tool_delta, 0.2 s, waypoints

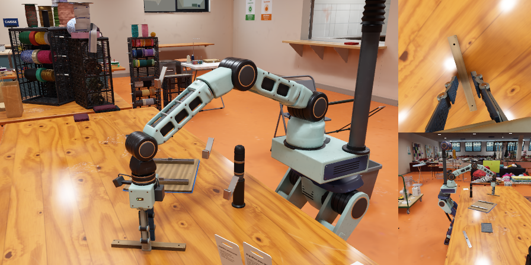R -153 592 846, 0 100 0, 11 0 99, 38. Base. Camera 620, -1 31 95, 100 2 0

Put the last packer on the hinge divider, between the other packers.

R500500504500500500500
